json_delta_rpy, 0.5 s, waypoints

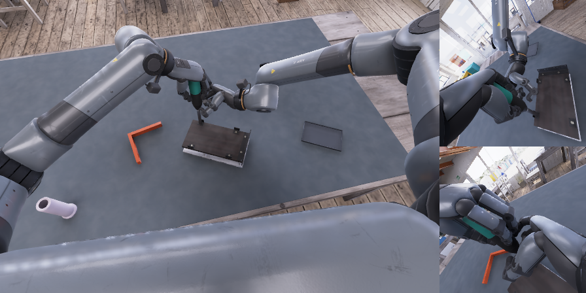R 543 14 157, -22 91 -34, 97 16 -20, 29, tips 17 16 107, 27 78 109, 6 44 72, -13 40 65. L 542 13 205, 2 -3 -100, -26 97 -4, 24, tips 16 -28 123, 25 -67 124, 6 -70 124, -14 -61 121. Base. Camera 112 -8 691, 45 -6 -89, -13 -99 0

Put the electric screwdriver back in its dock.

{"right": {"position": {"x": 5.4, "y": -34.3, "z": -25.6}, "rotation": {"roll": -10.5, "pitch": -15.1, "yaw": 8.3}, "grip": 0.08, "thumb": {"thumb_x": 0.7, "thumb_y": 13.1, "thumb_z": 0.1}, "index": {"index_x": -1.5, "index_y": -17.6, "index_z": 0.1}, "middle": {"middle_x": 0.0, "middle_y": -0.6, "middle_z": 3.0}, "ring": {"ring_x": -0.1, "ring_y": 0.3, "ring_z": 1.1}}, "left": {"position": {"x": -0.4, "y": 1.3, "z": -7.3}, "rotation": {"roll": 0.3, "pitch": 0.5, "yaw": 0.0}, "grip": 0.11, "thumb": {"thumb_x": 5.7, "thumb_y": -37.0, "thumb_z": -16.5}, "index": {"index_x": -1.0, "index_y": 21.4, "index_z": -8.0}, "middle": {"middle_x": -1.0, "middle_y": 17.2, "middle_z": -5.9}, "ring": {"ring_x": -0.1, "ring_y": 0.1, "ring_z": 0.0}}, "base": {"forward": 0.1, "left": -0.1, "turn_left": 0.0}}
